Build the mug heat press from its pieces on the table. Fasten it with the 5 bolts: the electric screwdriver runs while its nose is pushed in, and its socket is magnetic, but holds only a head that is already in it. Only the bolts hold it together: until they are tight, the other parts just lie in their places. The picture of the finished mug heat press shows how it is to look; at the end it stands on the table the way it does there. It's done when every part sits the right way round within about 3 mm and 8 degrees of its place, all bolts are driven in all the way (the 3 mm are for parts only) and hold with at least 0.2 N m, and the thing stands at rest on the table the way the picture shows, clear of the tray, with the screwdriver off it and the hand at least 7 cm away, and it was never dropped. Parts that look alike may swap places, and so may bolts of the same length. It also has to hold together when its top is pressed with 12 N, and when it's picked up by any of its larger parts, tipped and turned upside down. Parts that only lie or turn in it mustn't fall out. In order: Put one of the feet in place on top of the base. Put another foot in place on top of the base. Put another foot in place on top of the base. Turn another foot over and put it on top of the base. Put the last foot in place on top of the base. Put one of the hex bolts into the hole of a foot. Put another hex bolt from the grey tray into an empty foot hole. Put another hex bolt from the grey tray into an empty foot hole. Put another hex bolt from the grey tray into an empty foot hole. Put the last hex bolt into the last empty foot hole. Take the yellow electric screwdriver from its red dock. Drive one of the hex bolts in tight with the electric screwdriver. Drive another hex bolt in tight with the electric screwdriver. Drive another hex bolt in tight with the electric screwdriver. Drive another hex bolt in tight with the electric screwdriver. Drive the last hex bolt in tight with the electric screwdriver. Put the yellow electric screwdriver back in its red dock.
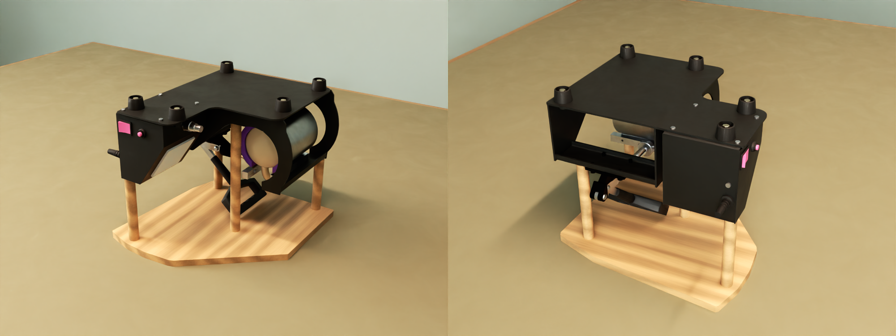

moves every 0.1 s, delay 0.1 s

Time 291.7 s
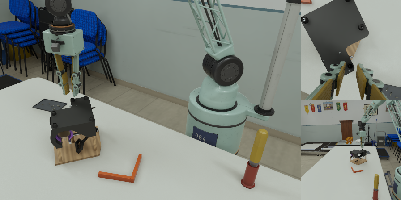C530 R417619480498600502403498525029e509461500

R493482512
R485479524499501500500
R478481534499503500496
R475483540498504501500
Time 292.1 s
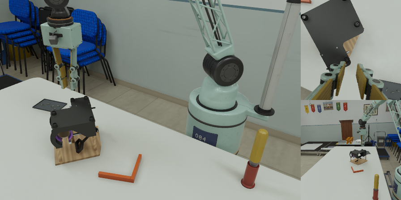C530 R412612486498600501403498526029e510460504

R474486542498505501493
R472488543498506501500
R471492542499506501496
R472495543499507501500
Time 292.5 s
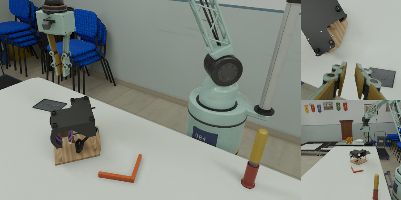C530 R401606504497600497406498533019e505462513

R473502544499507501496
R474512543498506501500
R475522539498506502500
R477529536499506502500
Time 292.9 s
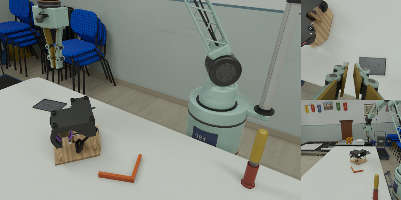C530 R389608522497600493409500542015e495468522

R479535533499507502500
R480538531499507502500
R482540529499506502503
R483541527499506502503
